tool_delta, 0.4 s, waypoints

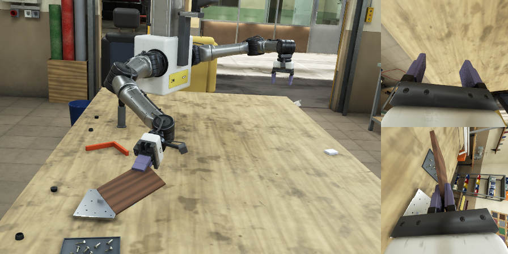R -115 476 1057, -31 42 -85, -13 -91 -40, 6. L 487 382 2018, 1 100 -1, -90 1 43, 74. Base. Camera 633, 2 31 95, 100 -6 0

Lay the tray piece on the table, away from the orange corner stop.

R501442530490497503494 L500500500500500500500 B500500500
